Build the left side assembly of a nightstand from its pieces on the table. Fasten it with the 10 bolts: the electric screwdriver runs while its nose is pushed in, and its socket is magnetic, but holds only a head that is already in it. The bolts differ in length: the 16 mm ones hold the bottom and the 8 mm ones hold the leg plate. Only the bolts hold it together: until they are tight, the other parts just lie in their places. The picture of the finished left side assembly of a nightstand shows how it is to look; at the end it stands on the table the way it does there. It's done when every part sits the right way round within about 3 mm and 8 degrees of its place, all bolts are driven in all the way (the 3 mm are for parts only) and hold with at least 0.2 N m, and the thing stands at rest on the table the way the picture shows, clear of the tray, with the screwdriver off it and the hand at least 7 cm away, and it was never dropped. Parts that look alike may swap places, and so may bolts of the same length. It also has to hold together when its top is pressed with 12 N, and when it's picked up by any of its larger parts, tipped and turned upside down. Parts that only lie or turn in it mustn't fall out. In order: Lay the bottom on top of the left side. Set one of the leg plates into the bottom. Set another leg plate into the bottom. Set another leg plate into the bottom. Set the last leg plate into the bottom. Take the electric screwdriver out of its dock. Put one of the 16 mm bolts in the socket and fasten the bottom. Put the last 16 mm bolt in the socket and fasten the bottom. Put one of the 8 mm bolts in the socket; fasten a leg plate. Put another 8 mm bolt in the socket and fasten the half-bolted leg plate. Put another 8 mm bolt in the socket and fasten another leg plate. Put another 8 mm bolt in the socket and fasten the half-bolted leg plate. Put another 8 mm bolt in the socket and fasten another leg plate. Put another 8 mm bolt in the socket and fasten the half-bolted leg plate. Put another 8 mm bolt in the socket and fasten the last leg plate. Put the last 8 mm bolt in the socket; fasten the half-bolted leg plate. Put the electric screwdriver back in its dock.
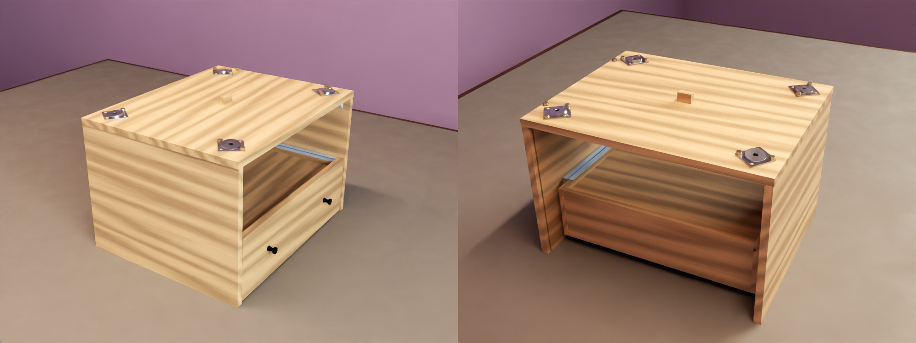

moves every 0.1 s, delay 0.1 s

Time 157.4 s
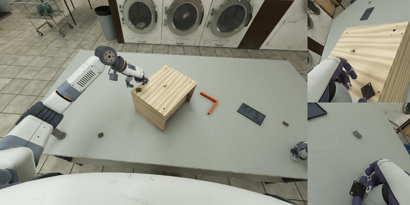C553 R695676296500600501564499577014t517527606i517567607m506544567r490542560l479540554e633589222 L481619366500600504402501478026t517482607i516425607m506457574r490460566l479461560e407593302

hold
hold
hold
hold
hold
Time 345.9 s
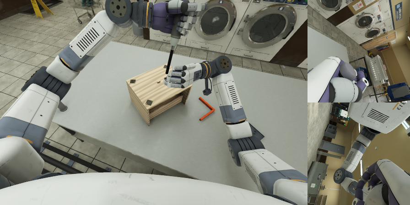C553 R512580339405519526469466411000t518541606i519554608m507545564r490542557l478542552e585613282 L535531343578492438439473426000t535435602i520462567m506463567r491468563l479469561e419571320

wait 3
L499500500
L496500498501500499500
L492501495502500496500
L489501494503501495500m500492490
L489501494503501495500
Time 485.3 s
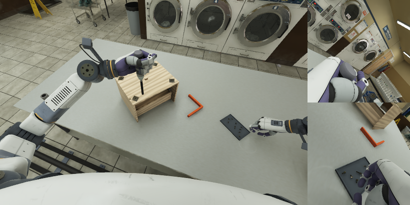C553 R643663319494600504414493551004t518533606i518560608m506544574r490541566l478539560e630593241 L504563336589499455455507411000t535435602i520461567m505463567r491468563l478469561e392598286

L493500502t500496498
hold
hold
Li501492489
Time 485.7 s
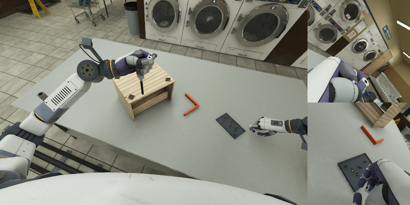C553 R643663319494600504414493551004t518533606i518560608m506544574r490541566l478539560e631593241 L505563336589499455455507411000t535435602i520461567m505463567r491468563l478469561e394598286

hold
hold
hold
hold
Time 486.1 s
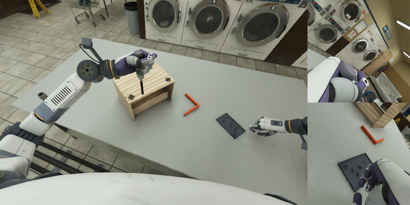C553 R643663319494600504414493551004t518533606i518560608m506544574r490541566l478539560e631593241 L505563336589499455455507411000t535435602i520461567m505463567r491468563l478469561e393598286

hold
Lt499495497
Lr499489491
hold
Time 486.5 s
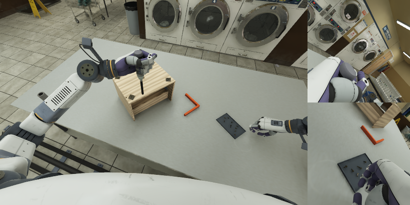C553 R643662319494600504414493551004t518533606i518560608m506544574r490541566l478539560e631593241 L505563336589499455455507411000t535435602i520461567m505463567r491468563l478469561e394598285

hold
Li501493489
hold
R500500499
hold
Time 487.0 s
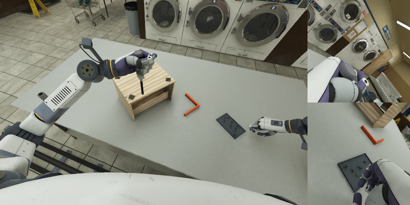C553 R643662319494600504414493551004t518533606i518560608m506544574r490541566l478539560e631593241 L505563336589499455455507411000t535435602i520461567m505463567r491467563l478469561e394598285

Lt498495496
hold
R497501502500499500500
R493502505500496500500
R486504510500492500500
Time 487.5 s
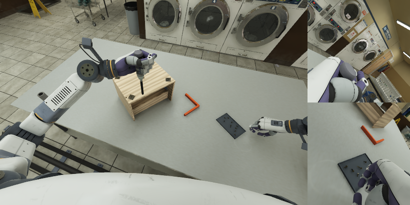C553 R643663319494600504414493551004t518533606i518560608m506544574r490541566l478539560e631593241 L505563336589499455455507411000t535434601i520461567m505463567r491467563l478469561e394598286

R479506516500489500500
R472508520500486500500
R468509522500483500500 Lt499496498
R469509522500483500500
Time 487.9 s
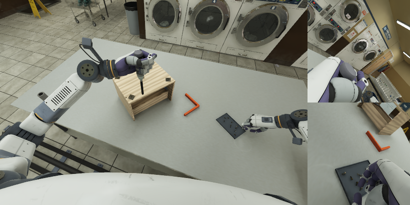C553 R635665325494600503407493537004t518533606i518560608m506544574r490541566l478539560e628596249 L505563336589499455455507411000t535434601i520461567m505463567r491467563l478469561e394598286

R472509520500484500500
R479510515500488500500
R486512510500493500500
R493512505500496500500
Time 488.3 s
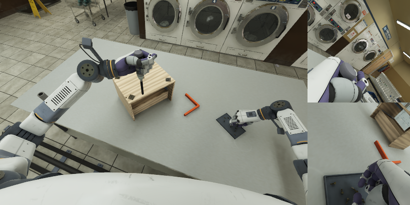C553 R623669333493600502402493516004t518533606i518560608m506544574r490541566l478539560e621599262 L505563336589499455455507411000t535435602i520461567m505463567r491467563l478469561e394598285

R497511502
R499509500
R500508500
R500506500
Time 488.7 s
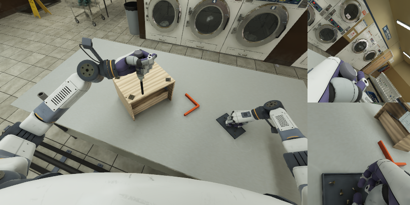C553 R621673334493600501401493512004t518533606i518560608m506544574r490541566l478539560e618600266 L505563336589499455455507411000t535435602i520461567m505463567r491467563l478469561e394598286

Lm499492490
hold
hold
hold
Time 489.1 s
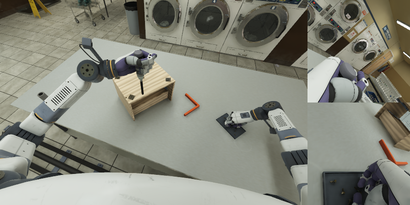C553 R621675334493600501401493512004t518533606i518560608m506544574r490541566l478539560e618600267 L505563336589499455455507411000t535435602i520461567m505463567r491467563l478469561e394598285

hold
Li501493488m500492490
Lr498489490
hold
hold
hold
hold
hold
hold
Lr499489491
Lm501492490l500492486
hold
hold
hold
hold
hold
Lm500492490
hold
Li501493489l500492487
hold
Lm499492490
hold
Lt500496497r499489491
hold
hold
hold
hold
Lm500492490
hold
Lt499496497
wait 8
Lm501492490
Lt498496498i501492489
hold
Ll501492487
Lt499496498
Lm500492490
hold
hold
hold
Lm499492490
R500501500
R500502500 Ll500492487
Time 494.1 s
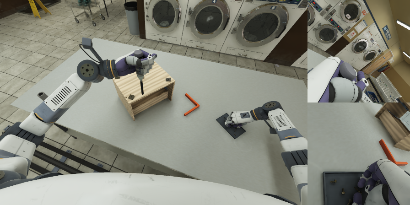C553 R621675334493600501401493512004t518533606i518560608m506544574r490541566l478539560e618600267 L505563336589499455455507411000t535435602i520461567m506463567r491468563l479469561e394598286

R500503500
R500503500i500499500 Lt499495497
R499503500t500503499i500497498m500500498r500500499l501500499
R499503500m500500497r500500497l501500497
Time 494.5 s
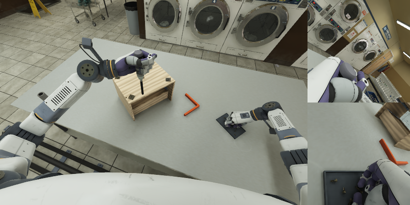C553 R621676335493600501401493512003t518534606i518560608m506544574r490541566l478539560e617600268 L505563336589499455455507411000t535435602i520461567m505463567r491468563l478469561e394598286

R499503501t500504499i500497498m500500497 Lr499489490
R500502502t500501500i500499500m500500497r500500497l501500497 Lm500492490
R500502503t500501500i500499500m500500497r500500497l500500498
R500501503t500500501m500500497l500500498
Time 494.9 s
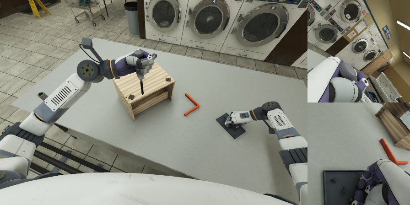C553 R621676335493600502401493512000t518537604i519557606m506544571r490541563l479539557e617600269 L505563336589499455455507411000t535435602i520461567m505463567r491468563l478469561e394598286

R500501503t500501501i500498500m500500497r500500497l500500498
R500502502m500500497l500501498
R500503501i500498500m500500497r500501497l500501498
Rt500501500m500500497
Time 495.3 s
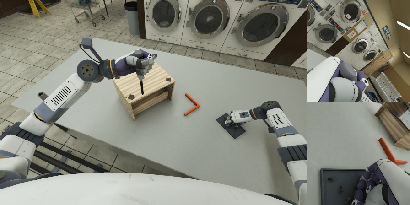C553 R621676336493600501401493512000t518539604i519556606m506544567r490540560l479539554e616600270 L505563336589499455455507411000t535435602i520461567m505463567r491468563l478469561e394598286

Ri500499500m500501498r500501498l500501499
Rr500501499l500501499 Lr499489491
Rt500501501i500499501
hold
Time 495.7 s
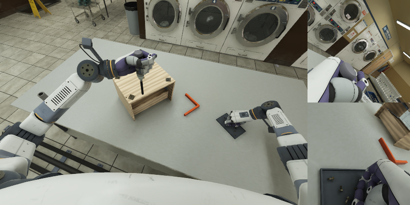C553 R621677337493600502401493512000t518540604i519554605m506544564r490542557l478541552e616600271 L505563336589499455455507411000t535435602i520461567m505463567r491468563l478469561e394598286

Rm500500501
Ri500499500 Lm501492490
Rt500501500l501500501e490508503
hold
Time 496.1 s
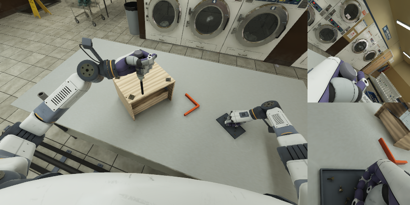C553 R622676337493600502401493512000t518540604i519554606m506545565r490542557l478541552e616600271 L505563336589499455455507411000t535435602i520461567m506463567r491468563l478469561e394598286

Ri500498500 Lt500495496
R500502499499500500500 Lm500492490
hold
R500501499
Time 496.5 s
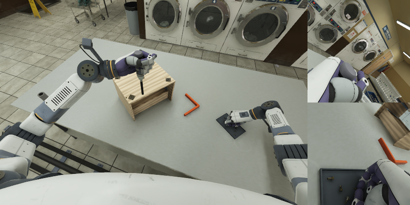C553 R622677337493600501401493512000t518540604i519554606m506545565r490542557l479541552e614602272 L505563336589499455455507411000t535435602i520461567m506463567r491468563l479469561e394599286

R500499499t500502500
R500497499
R500494499 Lm499492490
R500491500i501497499 Lt499495498
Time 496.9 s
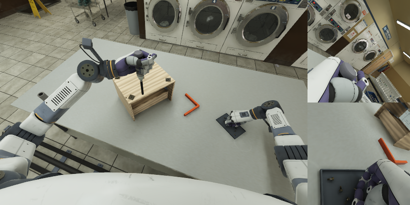C553 R621676336493600501401493512000t518541605i519554607m506545565r490542557l479541552e614602271 L505563336589499455455507411000t535434601i520461567m506463567r491468563l479469561e394599285

R500491500t500502499
R500492500t500503499m500500499l500500499
R500494499i500497498r500501499
R500496500
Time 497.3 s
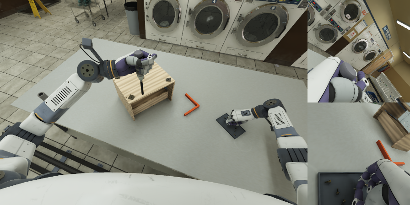C553 R621672336493600501401493512000t518541605i520553607m506545564r490542557l479541552e615602269 L505563336589499455455507411000t535435603i520461567m505463567r491468563l479469561e394599285

R500498500
Ll500492488
R500499500 Lt498495496
Lm500492490
hold
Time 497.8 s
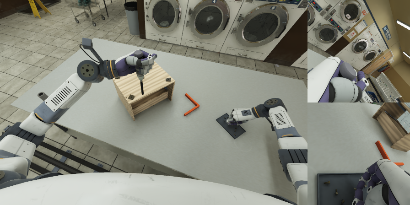C553 R621671336493600501401493512000t518541605i519553607m506545564r490543557l478541552e615602268 L505563336589499455455507411000t535435602i520461567m505463567r491467563l478469561e394599285

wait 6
Lr498489491
Ll500492487
hold
hold
hold
hold
hold
Lm501492490r499489490
Lt499496498
hold
hold
Lm500492490
hold
hold
hold
hold
hold
Lt499495497m499492490
hold
hold
hold
hold
hold
Lr499489491
Lm500492490
Rt501503499
Lt499495496
hold
hold
hold
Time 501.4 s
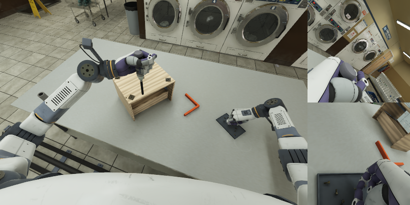C553 R621671336493600501401493512000t518541606i519553607m506545564r490543557l478541552e615602268 L505563336589499455455507411000t535434602i520461567m505463567r491468563l478469561e394599285

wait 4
R500498500 L501499499
R499492500 L503496498500502500500t499496498
R495484499502499501500 L506493498500504500500m501492490
R487475498506496503500 L510490497499505501500
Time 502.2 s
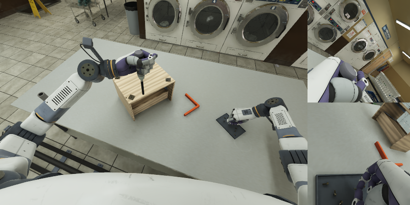C553 R621669336493600501401493512000t518541606i519554607m506545564r490543557l478541552e616602267 L505562335588498453454507412000t535435602i520461567m505463567r491468563l478469561e394599286

R478470496510493505500 L513488496499506501500l501492487
R471466495513491507500 L516486496499508500500
R468464494514490508500 L518483496499509500500m500492490
R467463495514490509500 L521480495498511500500
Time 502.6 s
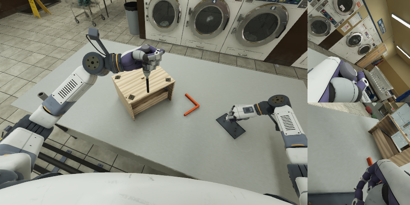C553 R611656335485598515401485500000t518541606i519554607m506545564r490543557l478541552e619604257 L511557334583497445445506417000t535435602i520461567m506463567r491467563l479469561e399598292

R467463495514490509500 L522479494498512500500
R467464495515490509500 L523479494498512500500
R467465495515490509500 L523479494498511501500l500492487
R466465495515490509500 L523478494499511500500m499492490
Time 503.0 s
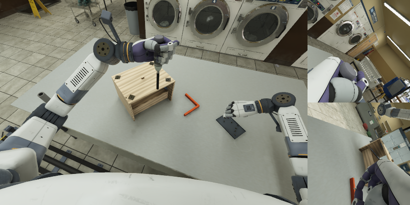C553 R598642334472591530404476484000t518541606i519553607m506545564r490543557l478541552e619607249 L519550331574495433433503425000t535435602i520461567m506463567r491467563l479469561e409595302

R467465496514490508500e497505495 L523479494499512500500
R468465497514490508500 L523479494498512500500
R468465497514489508500 L523479493498512500500
R467464496515489509500 L523479493498511500500
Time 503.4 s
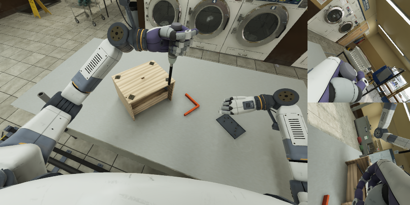C553 R584627333457580543411471465000t518541606i519553607m506545564r490543557l478541552e617609246 L528541328562493422422502438000t535435602i520461567m505463567r491467563l479469561e422591312

R467464495515490509500 L524479493498511500500
R467465495515490508500 L524478493498512500500
R468465496515490508500 L524478492499512500500
R468465497515490509500 L523478493499511500500m500492490e532481512
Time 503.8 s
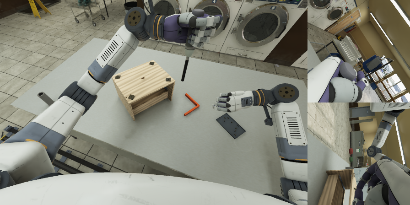C553 R568609331440562551422472444000t518541606i519553607m506545564r490543557l478541552e613612248 L538531325545489412411500454000t535435602i520461567m505463567r491467563l479469561e436585319

R467466498514490508500 L522481493498511500500
R466466498514489508500 L519486494498510500500t499496497r499489490
R467466498514490508500 L516492494499508500500
R468467497514490508500 L512498495500506500500
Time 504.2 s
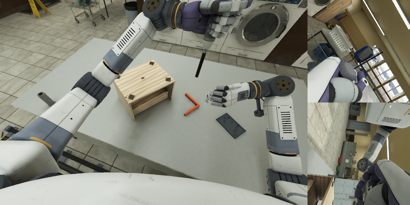C553 R555596330428545552433476430000t518541606i519553607m506545564r490543557l478541552e607615254 L546524322533487406406499467000t535435602i520461567m505463567r491467563l479469561e449578322

R472471497512492507500 L508503495500504500500
R480479498509494505500 L504508496500502500500
R487487499505496503500 L501511496
L500512498500500500500
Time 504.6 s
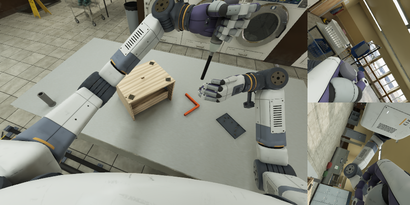C553 R543583329418529550444483419000t518541606i519553607m506545564r490543557l478541552e601616262 L549525320526486405404499474000t535435602i520461567m505463567r491468563l479469561e455578322

R499498500501499501500 L500511498
L500509498e496504498
R500500500 L500506498
L499503499
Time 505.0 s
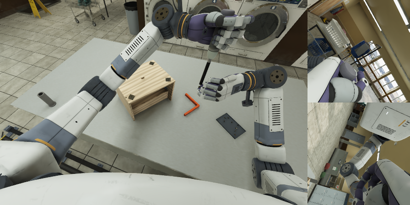C553 R542582329417527549446484417000t518541606i519553607m506545564r490543557l478541552e600616263 L549530319526485405404499474000t535435602i520461567m505463567r491468563l479469561e454581321

hold
Lm501492490
Lr499489491
hold
hold
Lm500492490
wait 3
Ll499492487
Lm499492490
hold
Ll500492487
hold
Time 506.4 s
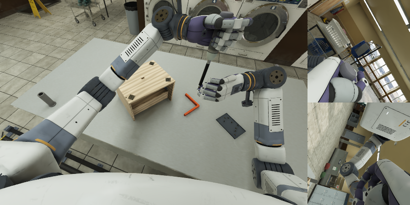C553 R542582329417527549446484417000t518541606i519553607m506545564r490543557l478541552e600617263 L549531319526485405404499474000t535435602i520461567m505463567r491467563l478469561e453582321

Lt500496498
Rt500503498
Lr498489491
hold
Li502492490m500492490
hold
Lt499495497l501492486
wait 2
Lr499489490
hold
Li501493489l500492487
hold
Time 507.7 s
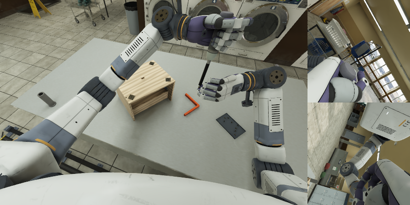C553 R542582329417527549446484417000t518541605i519553607m506545564r490543557l478541552e600617263 L549531319526485405404499474000t535435602i521461567m505463567r491468563l479469561e453582321

hold
hold
Lt498495497
hold
Li500492489r499489491
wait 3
Lt499495496
L499499500500503500500
L498499500500508499500i501493489m501492490
L497499501500512499500
L496500501499514499500e516489502
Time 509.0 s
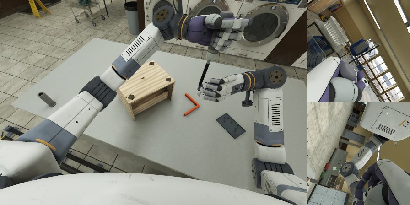C553 R542582329417527549446484417000t518541605i519553607m506545564r490543557l478541552e600617263 L549531319521485403402500478000t534434601i520461567m506463567r491467563l478469561e456581321

L495500502498516498500e515484504
L494500502498517498500m500492490e515480505
L495499502499515498500e514479505
L496500502500513499500e512480504
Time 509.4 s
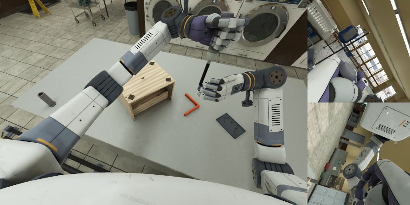C553 R542582329417527549446484417000t518541605i519553607m506545564r490543557l478541552e600617263 L546531320503482402400502497000t534434601i520461567m506463567r491467563l478469561e462575322

L498500501500509499500t499496498i502493489
hold
Lm499492490
hold
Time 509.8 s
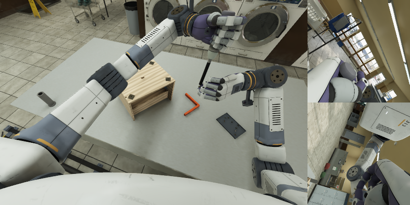C553 R542581329417527549446484417000t518541605i519553607m506545564r490543557l478541552e600616263 L544530321486481403401503513000t535435602i520461567m506463567r491467563l479469561e466570323

hold
Li501493489
hold
hold
hold
Ll500492488
hold
hold
Lm500492490
hold
hold
Li500493489
Lt500496497
hold
hold
Lt499496497i501493489
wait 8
Lt499496498
Le498497501
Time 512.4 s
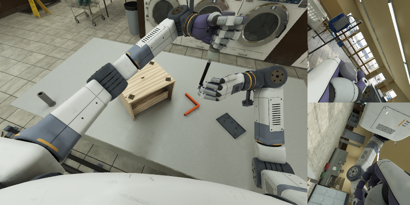C553 R542581329417527549446484417000t518541605i519553607m506545564r490543557l478541552e600616263 L544530321486481403401503513000t535434601i520461567m505463567r491467563l478469561e466570323

L499501499r498489491
L499503499e495497501
L499504499t499496498
L499503499i502493489e495496502
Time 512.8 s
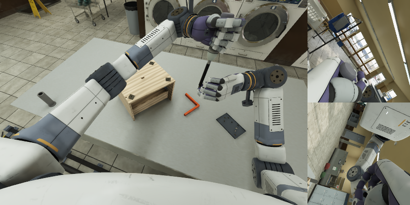C553 R542582329417527549446484417000t518541605i519553607m506545564r490543557l478541552e600616263 L544531321486481403401503513000t535435602i520461567m505463567r490467563l478469561e465570323

hold
L500501499e495494502
hold
Lt499496497e496494502
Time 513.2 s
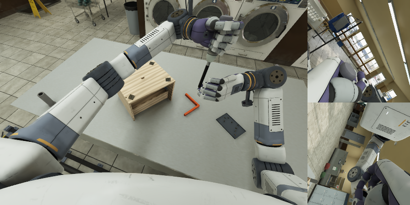C553 R542582329417527549446484417000t518541605i519553607m506545564r490543557l478541552e600617263 L544533320486481403401503513000t535435602i521461567m505463567r490467563l478469561e463569324

R500500499500498501500 Lr499489490
R501499500501494501500 L500500500e496494502
R501499501501492501500 Li501493489
R500499501501492501500 L499501500e496495501
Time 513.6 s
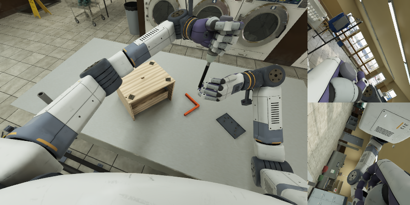C553 R542582329414526545451484414000t518541605i519554607m506545564r490543557l478541552e600616264 L544532320486481403401503513000t535435602i521461567m505463567r491467563l478469561e462566325

R499500500500498500500
R499499499499506499500
R500499498499511498500
R500499498499513498500 Li500493488
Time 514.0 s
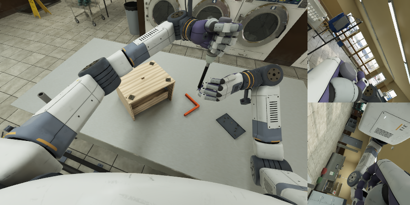C553 R542582329414526544452484414000t518541605i519554607m506545564r490543557l478541552e600616265 L544533320486481403401503513000t535435602i520461567m505463567r491467563l478469561e461566325

R500499499499512498500
R500499499500509499500
R500500500500503500500 L500501501
R500500500500497501500 Lr499489491
